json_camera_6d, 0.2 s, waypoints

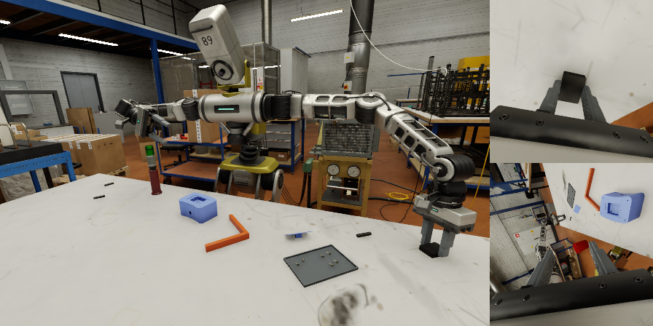R -292 -109 830, 83 48 -28, -33 83 44, 60. L 484 212 583, 5 96 28, -20 -27 94, 36. Base. Camera 406, -5 -96 -28
{"right": {"position": [-0.292, -0.109, 0.830], "rotation": [-0.447, 0.269, -0.853, -0.334, 0.834, 0.438], "gripper": 0.060}, "left": {"position": [0.484, 0.212, 0.583], "rotation": [-0.980, 0.098, -0.175, -0.195, -0.266, 0.944], "gripper": 0.036}, "base": [0.000, 0.000, 0.000]}

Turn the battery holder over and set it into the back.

{"right": {"position": [-0.292, -0.109, 0.830], "rotation": [-0.446, 0.272, -0.852, -0.339, 0.830, 0.443], "gripper": 0.060}, "left": {"position": [0.484, 0.212, 0.583], "rotation": [-0.980, 0.101, -0.174, -0.195, -0.268, 0.943], "gripper": 0.026}, "base": [-0.001, 0.000, 0.000]}
